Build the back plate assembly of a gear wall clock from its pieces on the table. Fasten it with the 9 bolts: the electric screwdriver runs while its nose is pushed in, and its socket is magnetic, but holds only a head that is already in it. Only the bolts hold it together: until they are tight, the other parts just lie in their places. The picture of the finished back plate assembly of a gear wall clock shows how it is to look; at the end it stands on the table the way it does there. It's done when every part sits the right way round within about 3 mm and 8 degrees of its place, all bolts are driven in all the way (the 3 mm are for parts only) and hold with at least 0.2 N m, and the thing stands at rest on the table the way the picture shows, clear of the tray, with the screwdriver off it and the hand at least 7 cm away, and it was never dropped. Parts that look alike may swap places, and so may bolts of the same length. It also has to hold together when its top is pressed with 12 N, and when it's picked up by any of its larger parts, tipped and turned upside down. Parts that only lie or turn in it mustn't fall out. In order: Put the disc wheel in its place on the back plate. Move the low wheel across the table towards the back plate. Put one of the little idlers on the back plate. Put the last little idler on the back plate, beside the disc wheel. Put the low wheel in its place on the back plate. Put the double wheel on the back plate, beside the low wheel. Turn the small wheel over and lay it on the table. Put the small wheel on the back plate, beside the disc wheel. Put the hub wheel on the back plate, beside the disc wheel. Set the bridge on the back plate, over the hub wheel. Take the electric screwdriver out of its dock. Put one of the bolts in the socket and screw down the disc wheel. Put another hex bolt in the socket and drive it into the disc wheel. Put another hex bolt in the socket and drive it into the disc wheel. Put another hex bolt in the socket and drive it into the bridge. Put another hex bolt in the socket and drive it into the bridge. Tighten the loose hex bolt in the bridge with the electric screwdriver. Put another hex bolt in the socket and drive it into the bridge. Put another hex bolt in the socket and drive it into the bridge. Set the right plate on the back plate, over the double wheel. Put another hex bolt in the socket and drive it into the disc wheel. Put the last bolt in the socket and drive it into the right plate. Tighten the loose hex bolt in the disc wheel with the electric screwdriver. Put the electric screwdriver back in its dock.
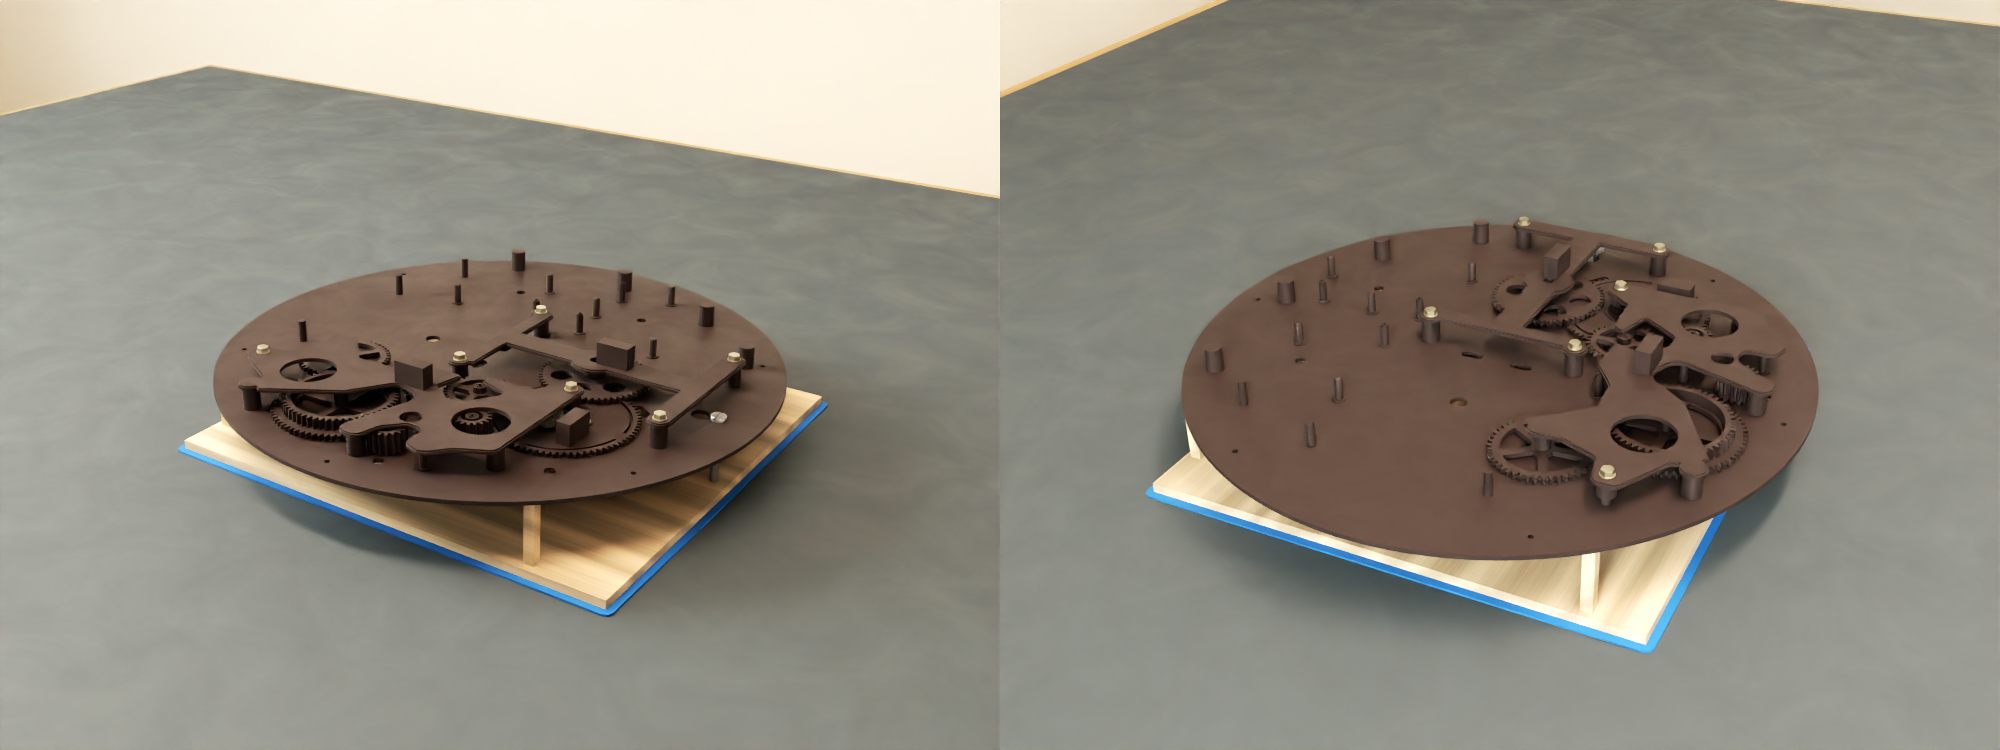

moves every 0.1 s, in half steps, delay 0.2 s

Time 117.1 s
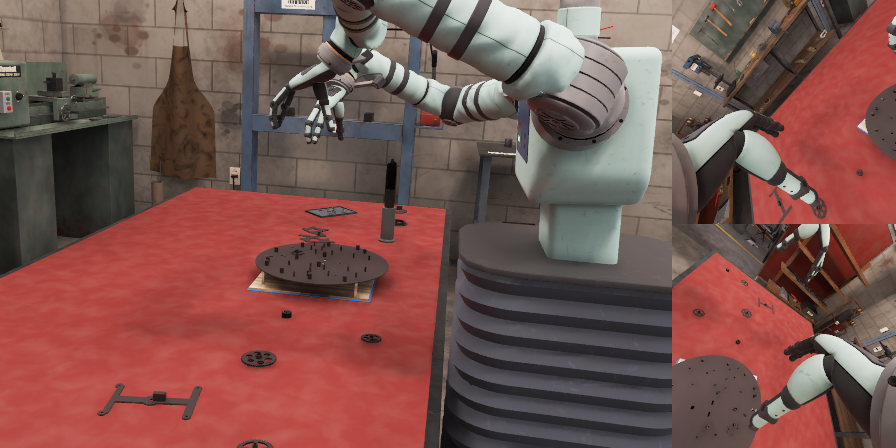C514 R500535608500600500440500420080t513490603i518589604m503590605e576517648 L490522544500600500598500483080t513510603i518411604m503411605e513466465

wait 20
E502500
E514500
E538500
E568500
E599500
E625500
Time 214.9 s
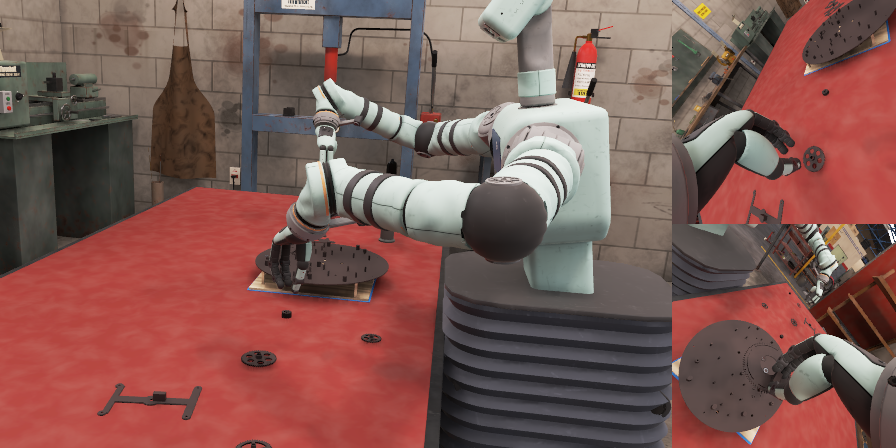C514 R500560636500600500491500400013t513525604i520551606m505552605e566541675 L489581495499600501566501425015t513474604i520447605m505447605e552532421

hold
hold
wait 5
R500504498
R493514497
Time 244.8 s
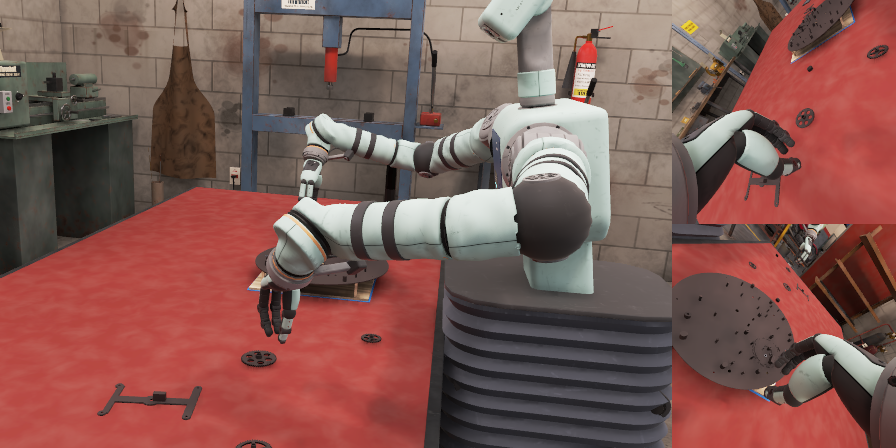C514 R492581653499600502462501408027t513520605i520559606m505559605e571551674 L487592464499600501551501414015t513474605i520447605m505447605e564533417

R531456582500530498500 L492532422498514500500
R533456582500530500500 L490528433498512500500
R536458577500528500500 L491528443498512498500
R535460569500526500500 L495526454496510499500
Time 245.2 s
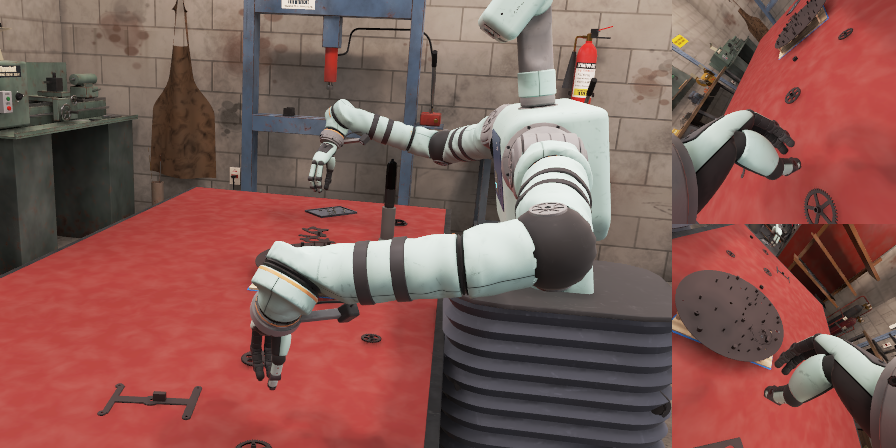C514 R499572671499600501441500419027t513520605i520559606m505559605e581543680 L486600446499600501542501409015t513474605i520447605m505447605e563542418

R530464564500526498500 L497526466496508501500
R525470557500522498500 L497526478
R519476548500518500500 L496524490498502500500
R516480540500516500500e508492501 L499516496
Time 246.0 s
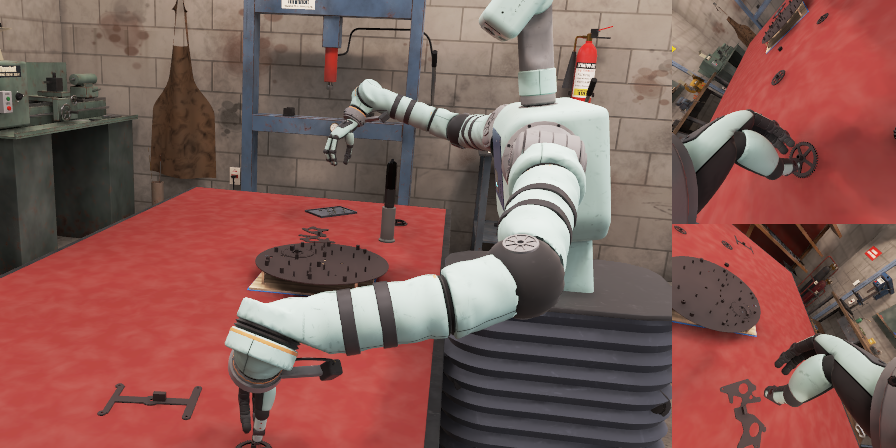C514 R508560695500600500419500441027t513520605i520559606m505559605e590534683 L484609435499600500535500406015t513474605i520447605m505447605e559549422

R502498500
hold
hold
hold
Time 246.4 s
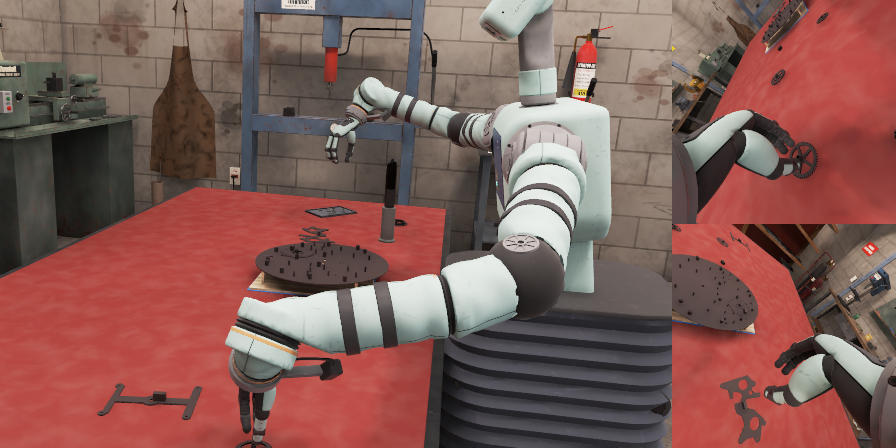C514 R509560695500600500418500442027t513520605i520559606m505559605e590534683 L484610436499600500535500406015t513474605i520447605m505447605e559549422

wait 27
L502502500
L500512500
L500520500
L500520502
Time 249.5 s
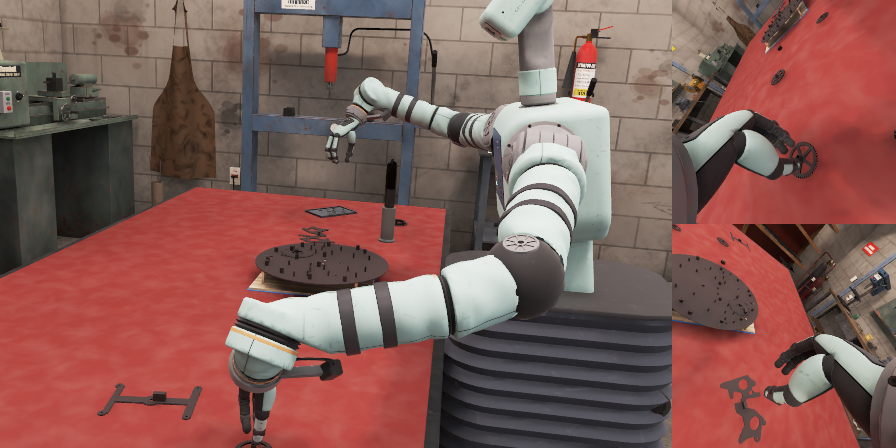C514 R509560695500600500419500442027t513520605i520559606m505559605e590534683 L484610436499600499535500406015t513474605i520447605m505447605e559550422

L500512502500500500500
hold
hold
Lt500497500i500502500m500503500
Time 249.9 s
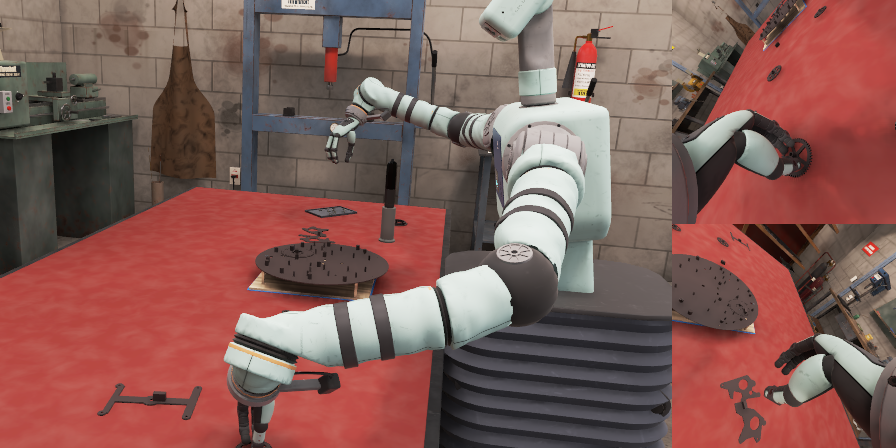C514 R509560695500600500419500442027t513520605i520559606m505559605e590534683 L483614436500600500535500406015t513474605i520447605m505447605e558552423

Lt500495500i500504500m500505500
Lt500495500i500504500m500505500
Lt500495500i500505500m500506500
Lt500495500i500505500m500506500
Lt500500499i500505500m500500499
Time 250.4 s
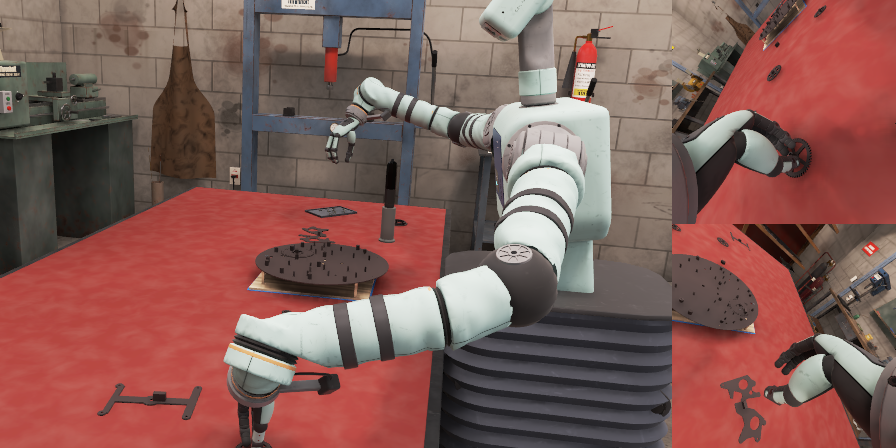C514 R509560695500600500419500442027t513520605i520559606m505559605e590534683 L483614436500600500535500406006t513470605i520451605m505451606e558552423

Lt500501500i500505500
Lt500497499i500500499m500503499
hold
Li500498500
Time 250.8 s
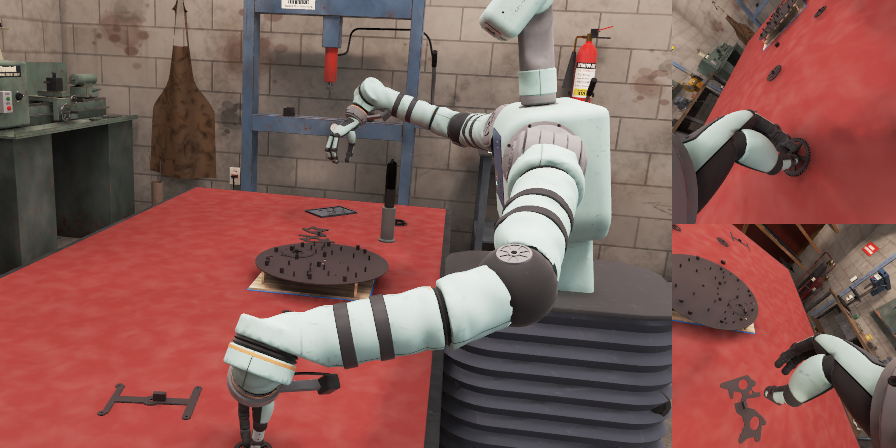C514 R509560695500600500419500442027t513520605i520559606m505559605e590534683 L483614436500600500535500406002t513469604i520456606m505453605e558552423

hold
hold
hold
hold
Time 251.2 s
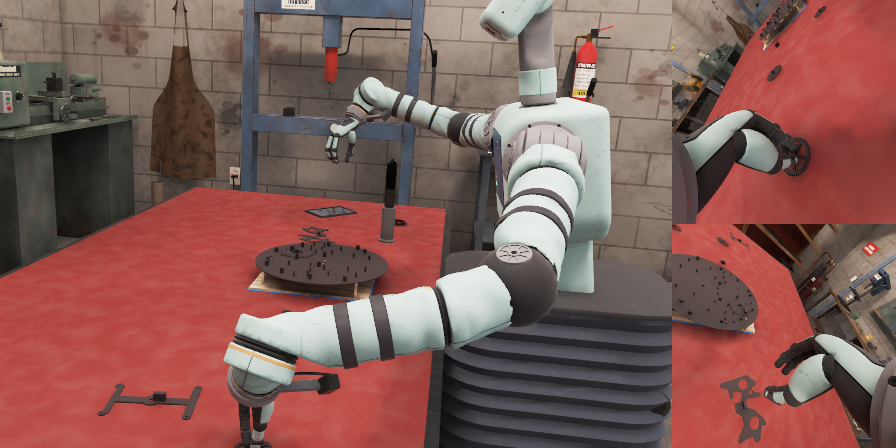C514 R509560695500600500419500442027t513520605i520559606m505559605e590534683 L483614436500600500535500406001t513468604i520454605m506455606e558552423

hold
L502490500
L502480500
L502474500
L502474500
L502482500
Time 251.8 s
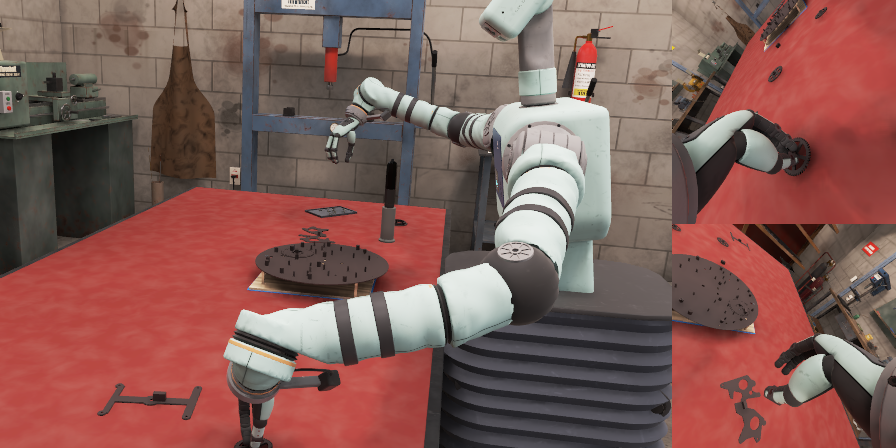C514 R509560695500600500419500442027t513520605i520559606m505559605e590534683 L483612436500600500535500406000t513468604i520454605m506455606e558550422

hold
hold
hold
hold
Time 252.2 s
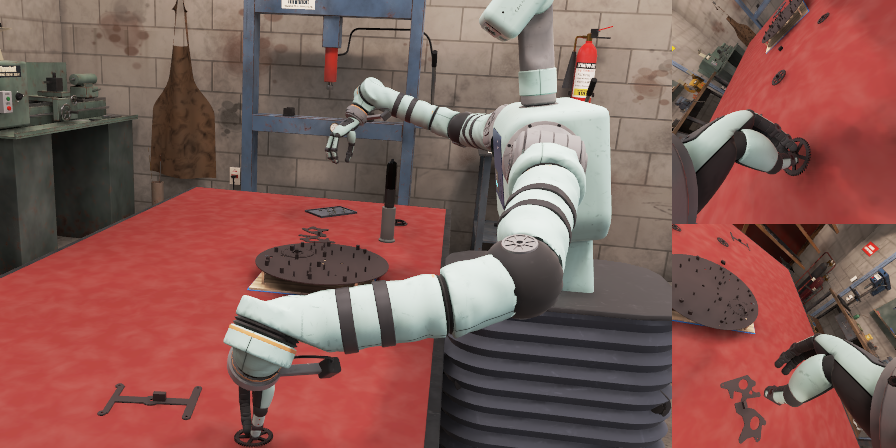C514 R509560695500600500419500442027t513520605i520559606m505559605e590534683 L483609436500600500535500406000t513468604i520454605m506455606e559549422

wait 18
L502486500
L502470500
L505454503
L507440509502502500500
L509442533
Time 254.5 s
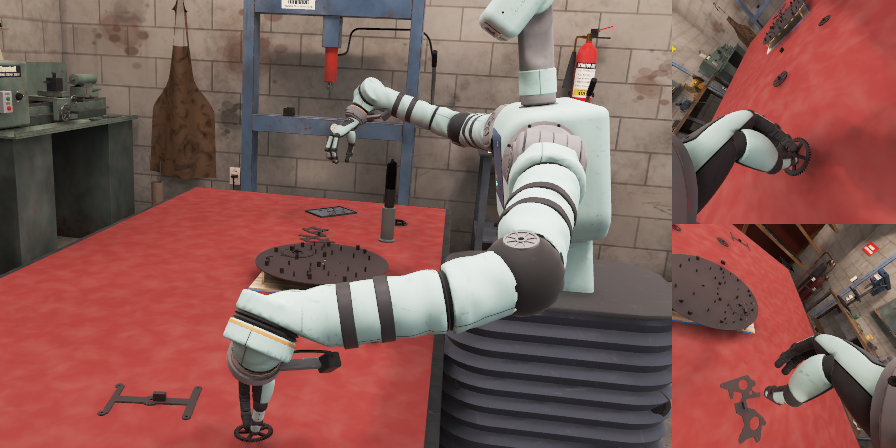C514 R509560695500600500419500442027t513520605i520559606m505559605e590534683 L483605436500600500535500406000t513468604i520454605m506455606e560545421

L512456563500504500500
L513474583
L517490595502504500500
L523496598504504501500
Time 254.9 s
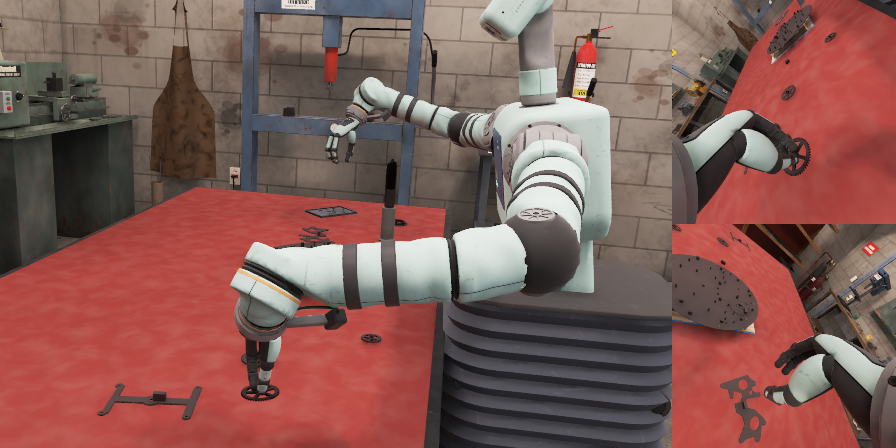C514 R509560695500600500418500442027t513520605i520559606m505559605e590534683 L485595446499600499533500406000t513468604i520454605m506455606e562539419

L527498595504504501500e498498500
L527498595
L521498600502504502500
L520500602504504501500
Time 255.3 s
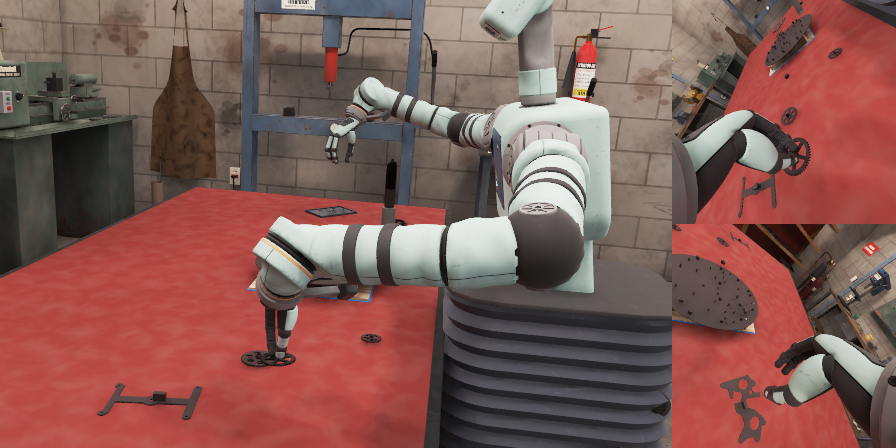C514 R509560695500600500419500442027t513520605i520559606m505559605e590534683 L490594467499600500530501405000t513467604i520454605m506455606e561538419

L520498602504504499500
L520496604502504500500
L522496606502504502500
L524496604
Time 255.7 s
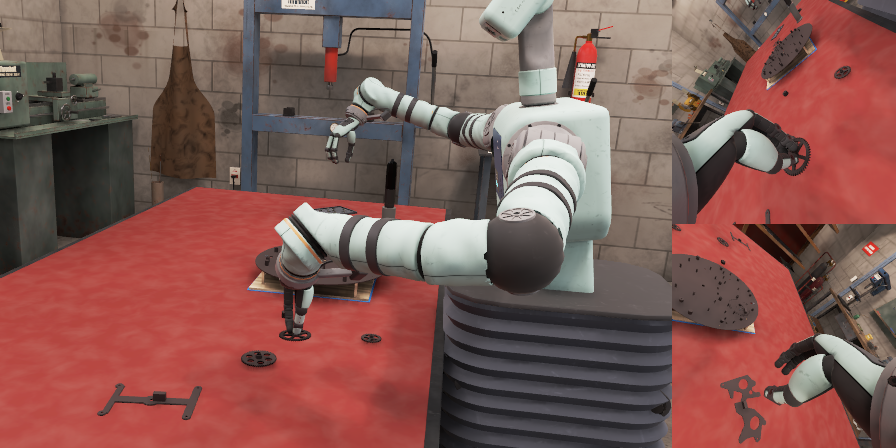C514 R509560696500600500419500442027t513520605i520559606m505559605e590534683 L494595490499600502528502404000t513467604i520454605m506455606e554543422

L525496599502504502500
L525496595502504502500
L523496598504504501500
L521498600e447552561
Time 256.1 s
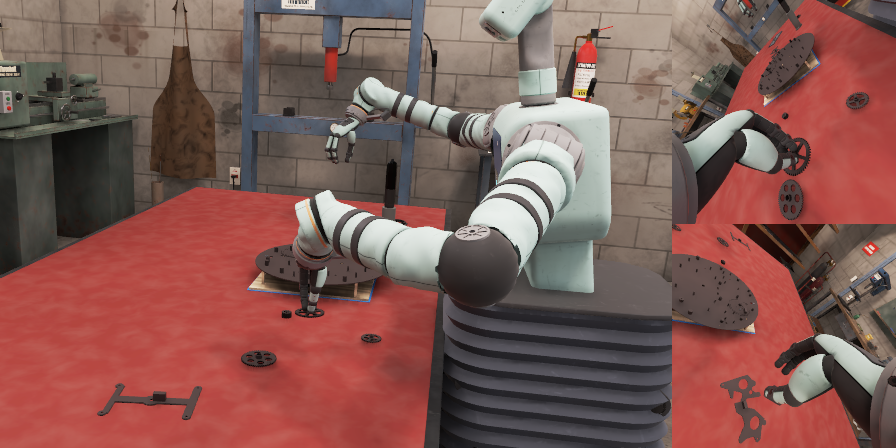C514 R509560696500600500419500442027t513520605i520559606m505559605e590534683 L499594512498600502525503403000t513467604i520454605m506455606e544551430

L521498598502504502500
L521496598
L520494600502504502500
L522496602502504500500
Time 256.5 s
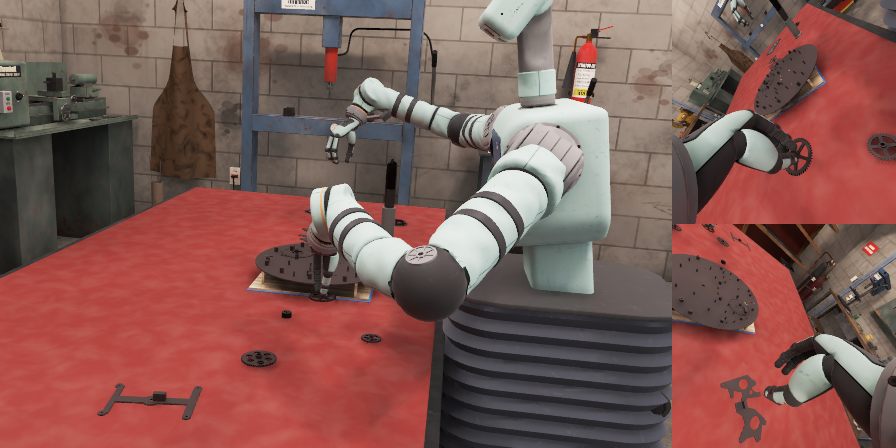C514 R509560696500600500419500442027t513520605i520559606m505559605e590534683 L503595535498600504523504403000t513466604i520454605m506456605e532561444

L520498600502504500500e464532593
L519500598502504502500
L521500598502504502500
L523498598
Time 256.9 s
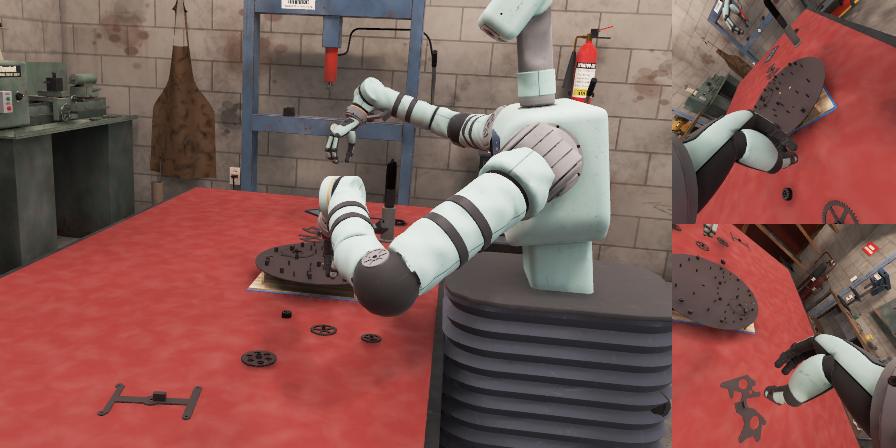C514 R509560696500600500418500442027t513520605i520559606m505559605e591534683 L507594558498600504520505402000t513466604i520454605m506456605e523567465

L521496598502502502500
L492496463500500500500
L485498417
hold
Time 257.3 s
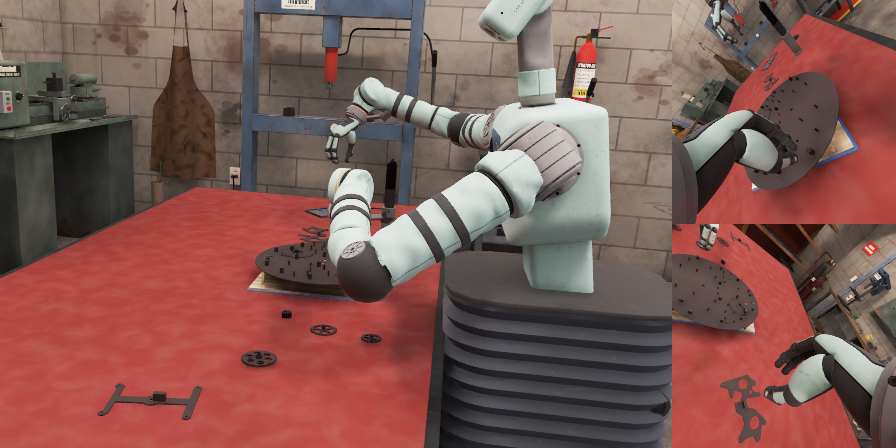C514 R509560696500600500419500442027t513520605i520559606m505559605e590534683 L511594577498600505518505402000t513466604i520454605m506456605e519567475

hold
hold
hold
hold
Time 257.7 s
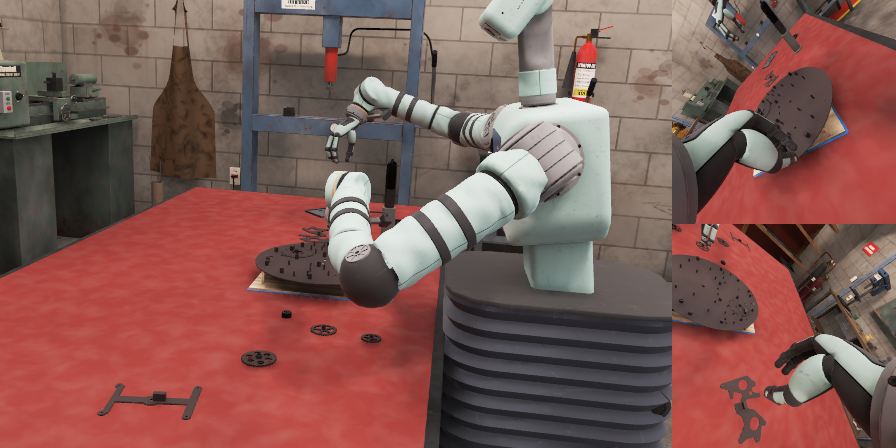C514 R509560695500600500419500442027t513520605i520559606m505559605e591534683 L509595567498600505518505402000t513466604i520454605m506456605e520567471

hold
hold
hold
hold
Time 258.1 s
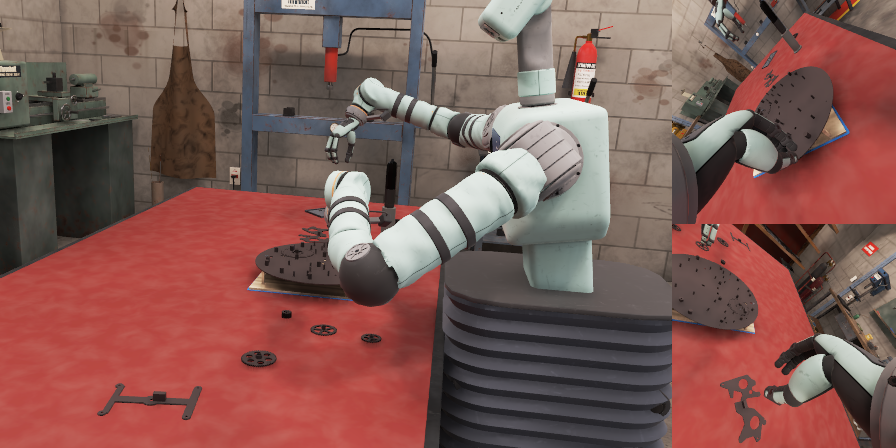C514 R509560696500600500419500442027t513520605i520559606m505559605e591534683 L509595567498600505518505402000t513466604i520454605m506456605e520567471

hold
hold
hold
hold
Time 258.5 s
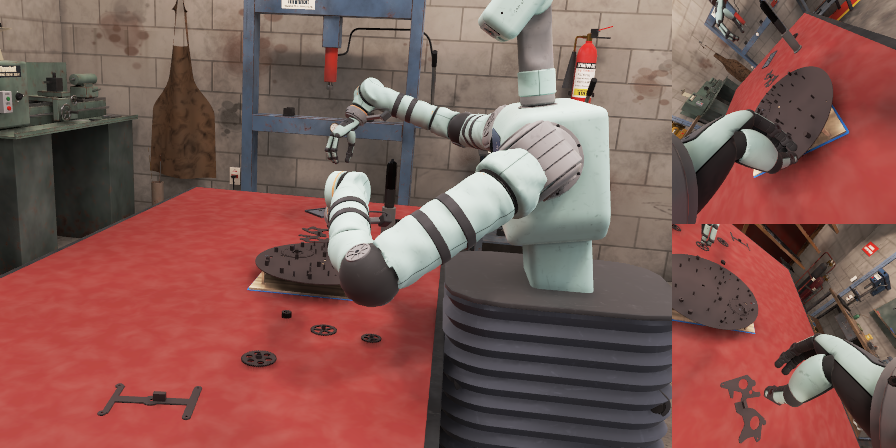C514 R509560696500600500419500442027t513520605i520559606m505559605e591534683 L509595567498600504518505402000t513466604i520454605m506456605e520567471

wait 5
L502496498
L502490498t500501500i500499500m500499500
L501482496t500505500i500496500m500495500
L501484496t500508500i500493500m500491500
hold
hold
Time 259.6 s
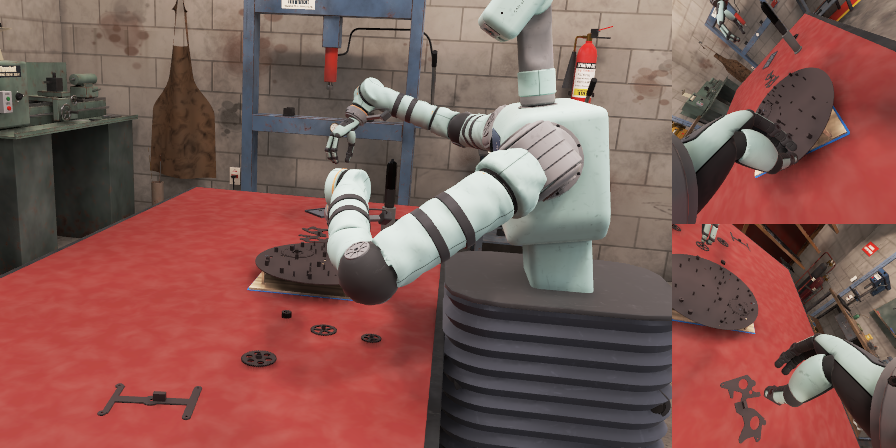C514 R509560696500600500419500442027t513520605i520559606m505559605e591534683 L509593567498600504518505402003t513468604i520452605m506454605e519566471

hold
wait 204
Lt500503501i500498500m500498500
L501498482t500508501i500492500m500492500
L502498459500502500500
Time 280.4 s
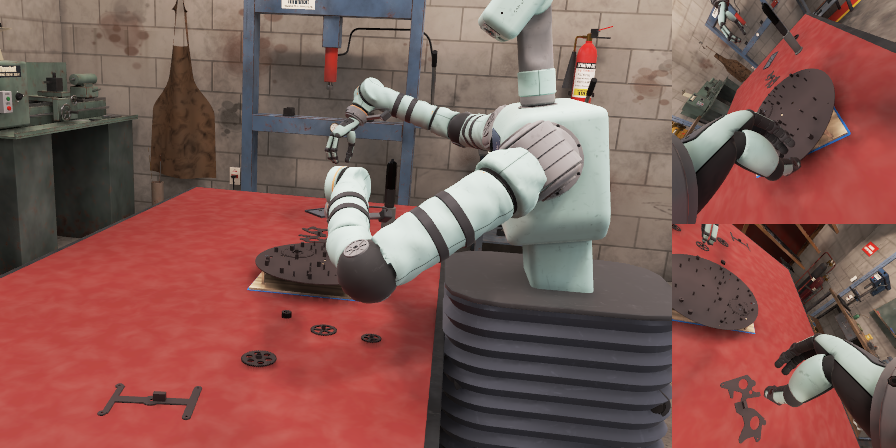C514 R509560696500600500419500442027t513520605i520559606m505559605e591534683 L509592567498600504518505402014t513474604i520447605m506447605e519566471

L502500437500504500500e522500444
L502504423500508500500
L505504412500510500500
L503502404498512500500
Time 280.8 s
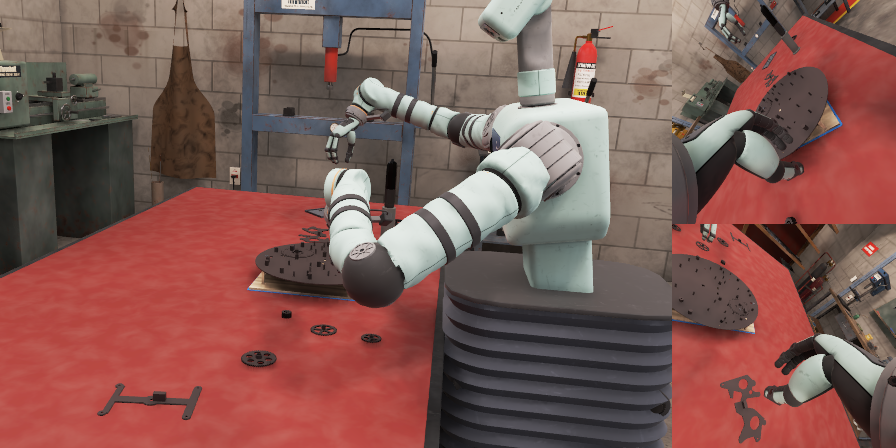C514 R509560696500600500419500442027t513520605i520559606m505559605e591534683 L509593557498600505516505401029t513481605i520440605m506440605e524565459

L505506398498512500500
L505510398498512500500
L503510398498512498500e558468428
L500508397498512498500
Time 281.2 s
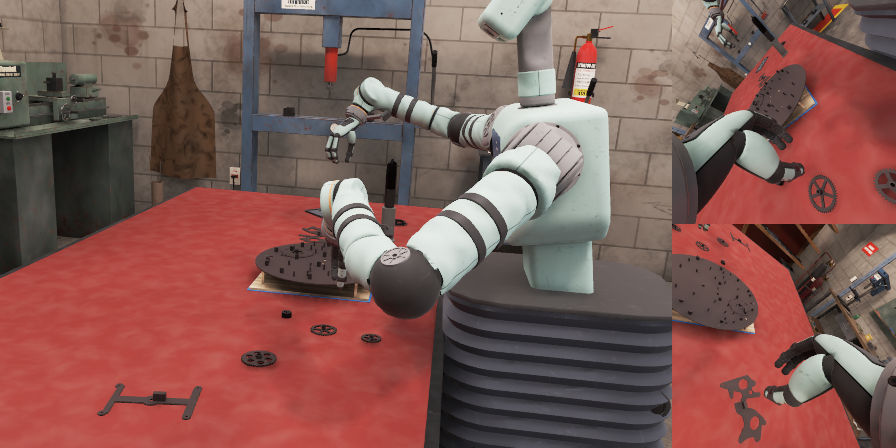C514 R509560696500600500419500442027t513520605i520559606m505559605e591534683 L510595536497600504508504400030t513482605i520439605m506439605e535558440

L500508395498512500500
L502506392498512500500
L504506392498512498500
L504506396498512498500
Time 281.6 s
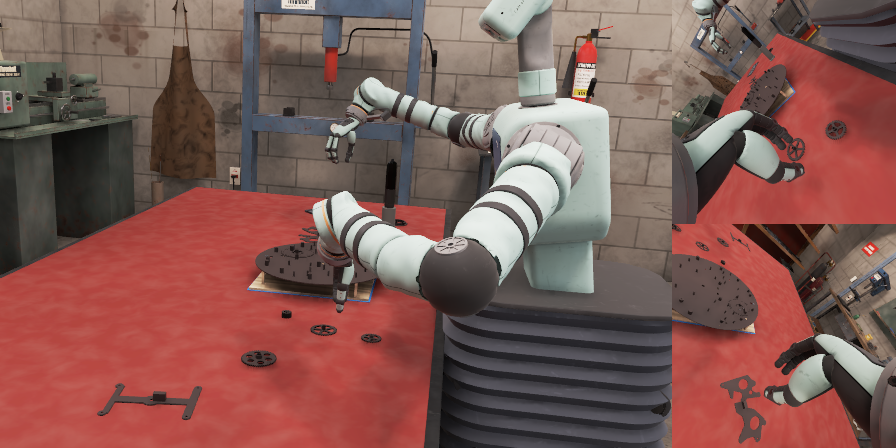C514 R509560696500600500419500442027t513520605i520559606m505559605e590534683 L510597513498600503498503400030t513482605i520439605m506439605e549548426

L505506398498512500500
L505506400498512500500
L503508398498512498500e538472484
L498512395498512498500
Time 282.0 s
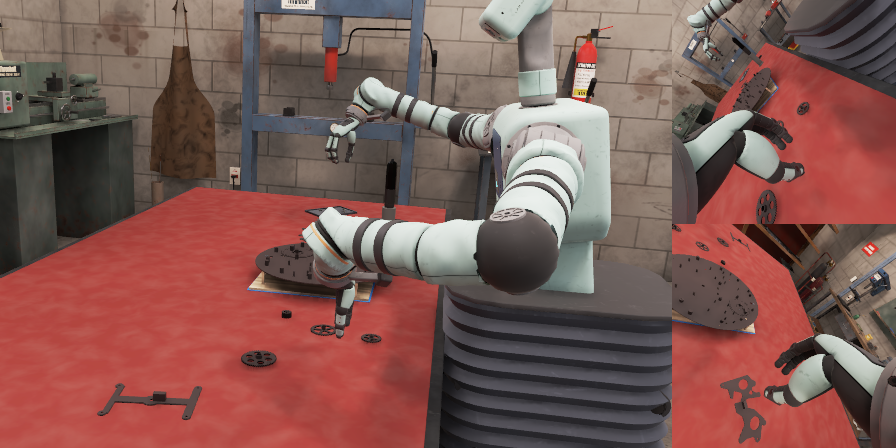C514 R509560696500600500419500442027t513520605i520559606m505559605e590534683 L511599491498600503489503401030t513482605i520439605m506439605e560538419

L500514393498512500500
L500512395498512500500
L502510396496512499500
L504506394496510499500
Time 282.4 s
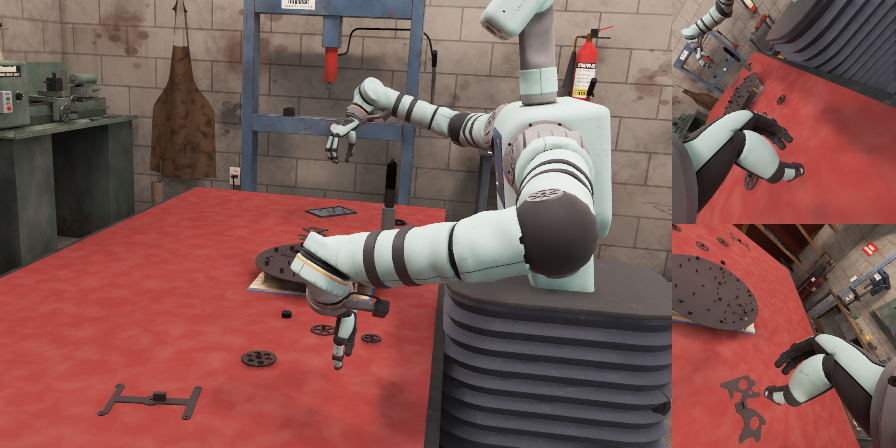C514 R509560696500600500418500442027t513520605i520559606m505559605e590534683 L511601468499600503480502402030t513482605i520439605m506439605e566533417

L505504400498510500500
L503504413498510500500
L505506426498508500500
L506508436498508500500
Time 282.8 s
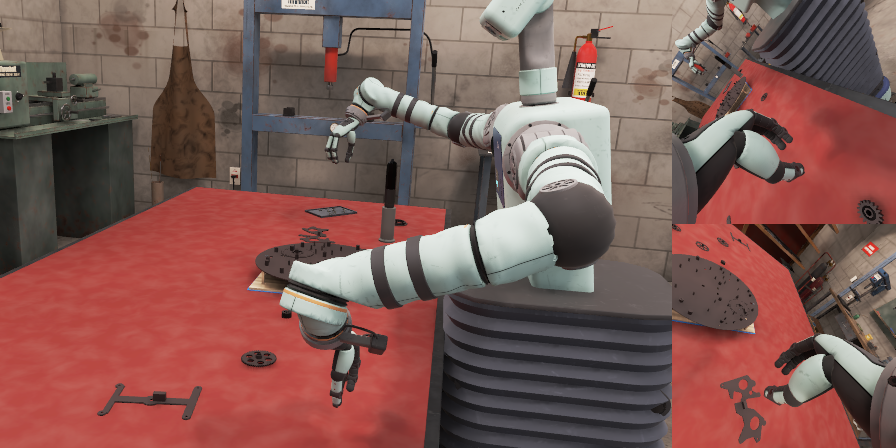C514 R509560695500600500419500442027t513520605i520559606m505559605e590534683 L511603446499600502472501404030t513482605i520439605m506439605e568532416

L508512448498506498500
L506520461498504498500
L502522475
L503522491498502500500
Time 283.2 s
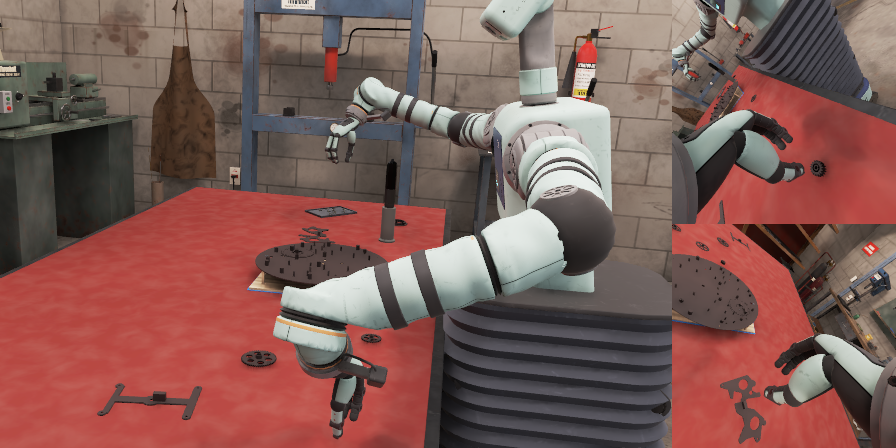C514 R509560695500600500419500442027t513520605i520559606m505559605e590534683 L512606433500600501468501405030t513482605i520439605m506439605e568535416

L502512500
hold
hold
hold
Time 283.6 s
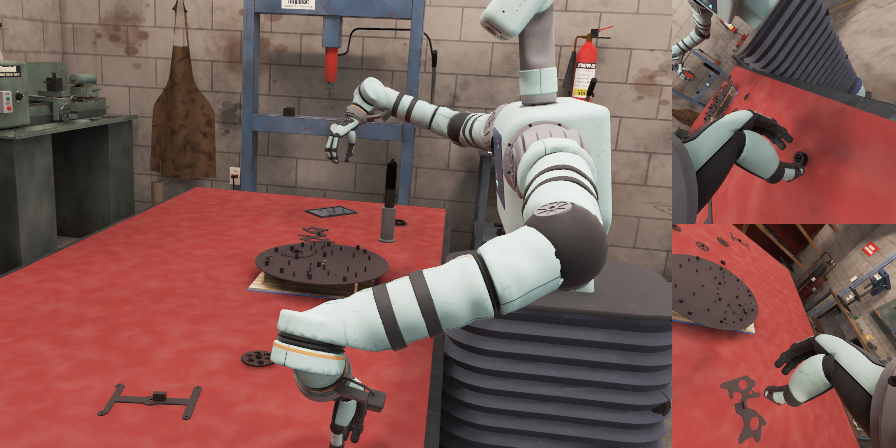C514 R509560695500600500419500442027t513520605i520559606m505559605e590534683 L512610431500600501466500406030t513482605i520439605m506439605e567538417

L502498500
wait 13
L502498500
L502506500
L502516500
L500518500
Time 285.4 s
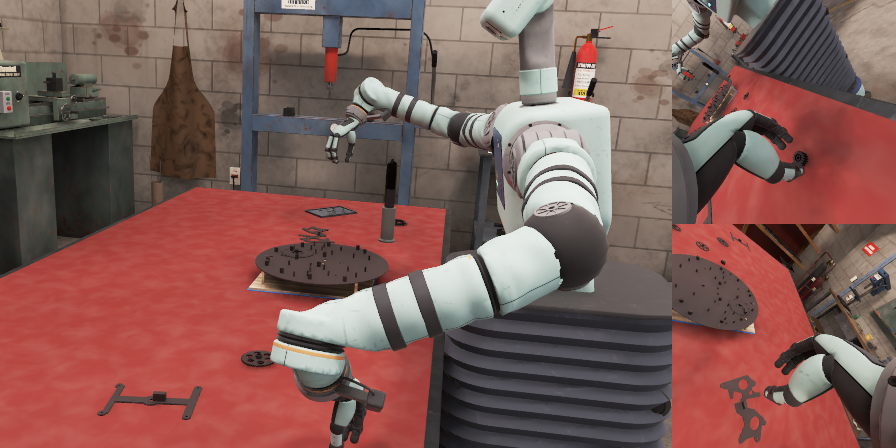C514 R509560695500600500419500442027t513520605i520559606m505559605e590534683 L512610431500600500466500406030t513482605i520439605m506439605e567539417

L500516498
L502508498
hold
hold
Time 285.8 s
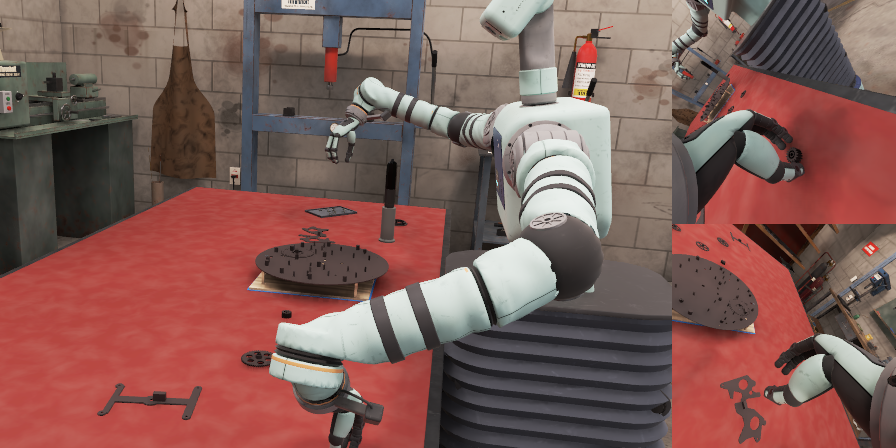C514 R509560695500600500419500442027t513520605i520559606m505559605e590534683 L512615431500600500466500406030t513482605i520439605m506439605e567542418

Lt500496500i500502500m500502500
Lt500493500i500505500m500505500
Li500505500m500505500
Lt500494500i500505500m500505500
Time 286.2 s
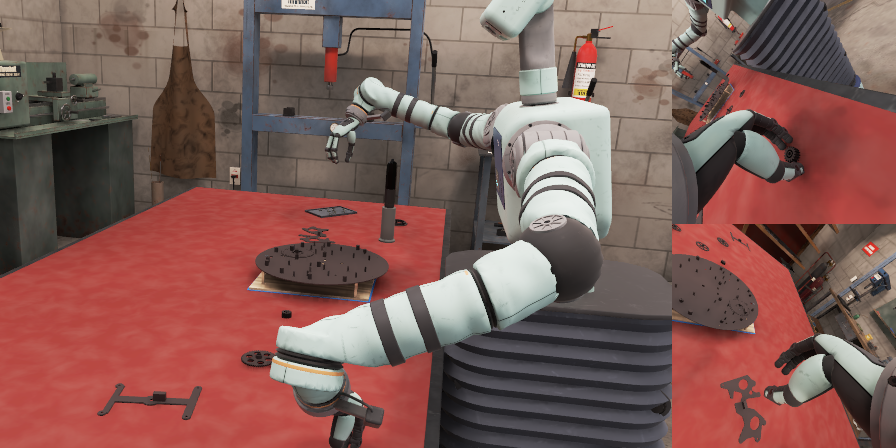C514 R509560695500600500419500442027t513520605i520559606m505559605e590534683 L512615431500600500466500406025t513479605i520441605m506441605e567542418

Lt500496500i500505500m500505500
Lt500498499i500501500m500501500
Lt500497499i500501500
hold
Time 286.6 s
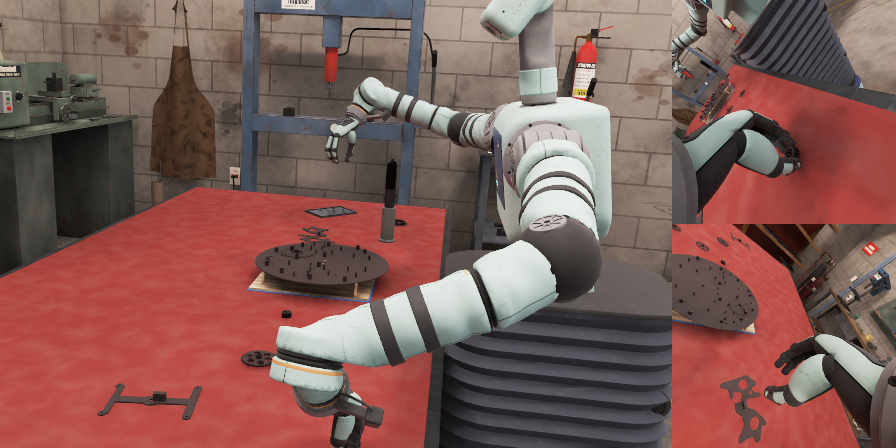C514 R509560695500600500419500442027t513520605i520559606m505559605e590534683 L512615431500600500466500406015t513474605i520446606m506446606e567542418

Lt500497499i500502499m500502499
hold
hold
hold
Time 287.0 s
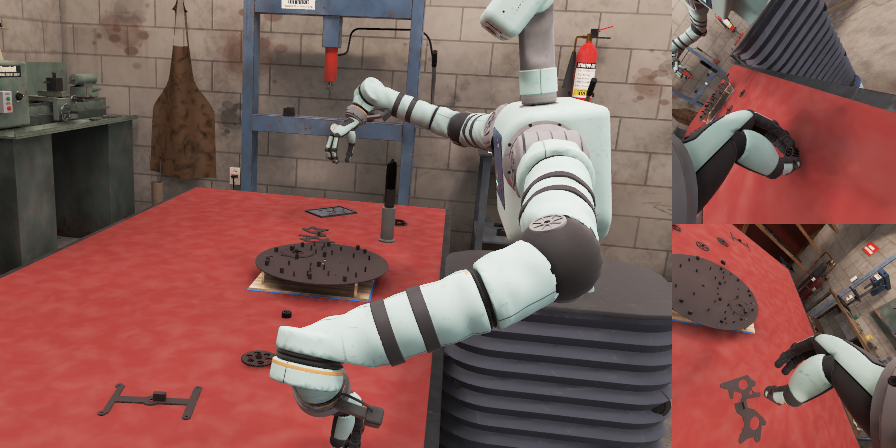C514 R509560695500600500419500442027t513520605i520559606m505559605e590534683 L512615431500600500466500406015t513473604i521446605m506446605e567542418

Li499501500
hold
L502494500
L502486500
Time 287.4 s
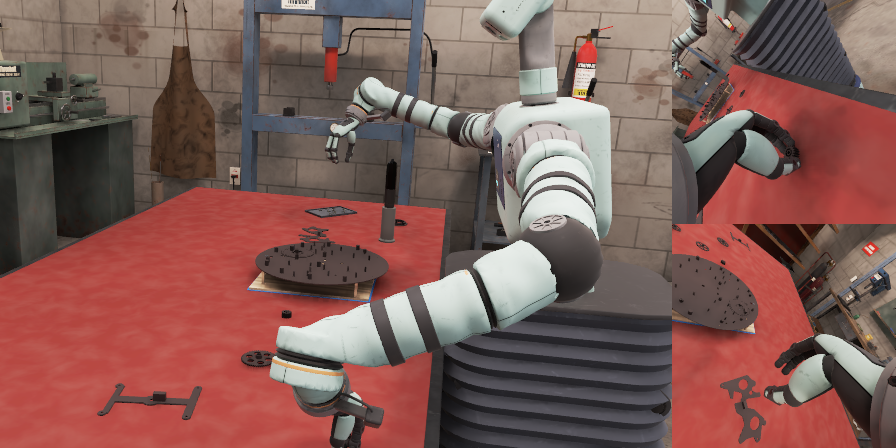C514 R509560695500600500419500442027t513520605i520559606m505559605e590534683 L512615431500600500466500406015t513473604i520446605m506446605e567542418

L502478500
L502472502
L502474502
hold
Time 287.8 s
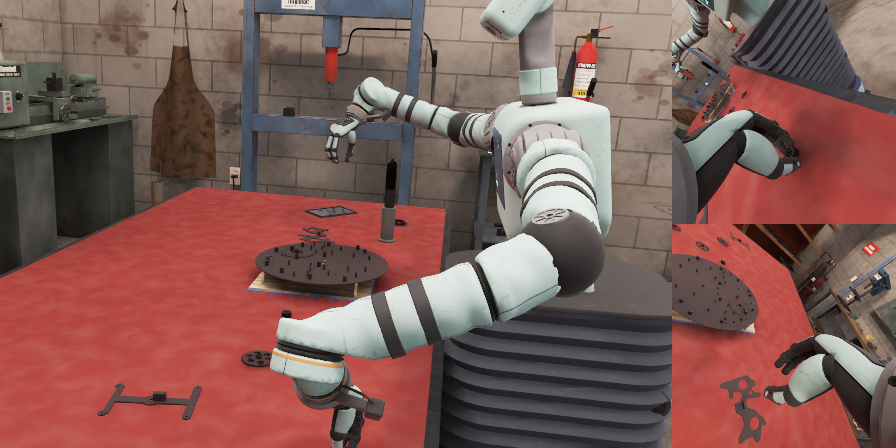C514 R509560695500600500419500442027t513520605i520559606m505559605e590534683 L512611431500600500466500406015t513474604i520446605m506446605e567539417

hold
hold
hold
hold
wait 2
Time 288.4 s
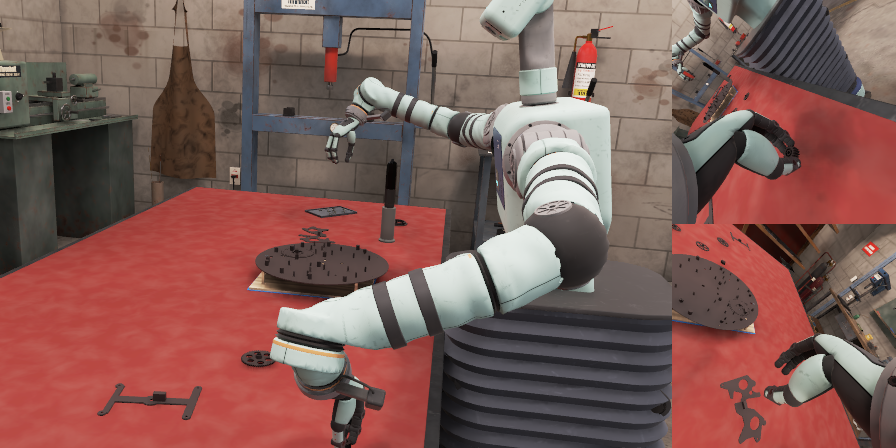C514 R509560695500600500419500442027t513520605i520559606m505559605e590534683 L512609431500600500466500406015t513473604i520446605m506446605e567538417

hold
hold
hold
L502496500
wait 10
L502490500
L502478500
L500464500500494500500
L498448500500484500500
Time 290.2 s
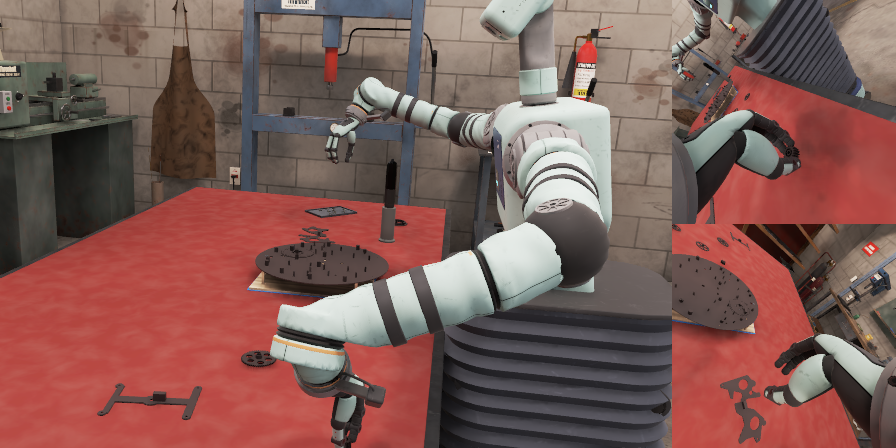C514 R509560695500600500419500442027t513520605i520559606m505559605e590534683 L512607431500600500466500406015t513473604i520446605m506446605e568536417

L486438504500478500500e514474496
L467432507500472500500e506504499
L441440509502468500500
L419456513502466500500
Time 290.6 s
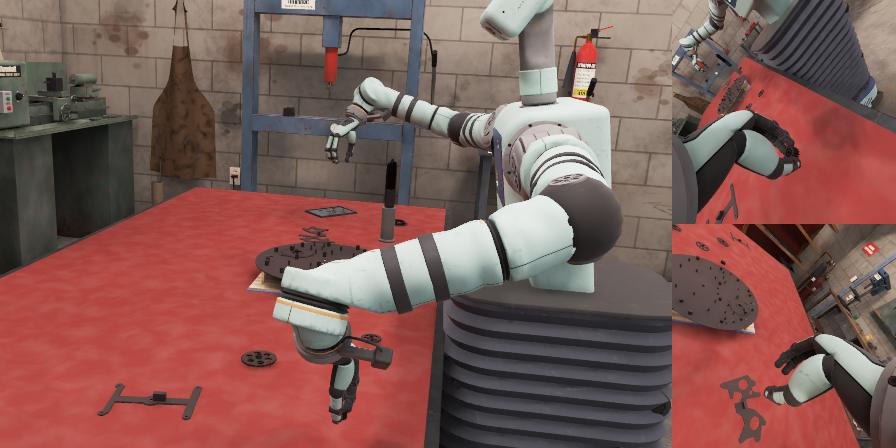C514 R509560696500600500418500442027t513520605i520559606m505559605e590534683 L508595432500600500482499402015t513473604i520446605m506446605e570531416

L407468514502464500500
L405472515500464500500
L411472514500466502500
L419472511500470502500
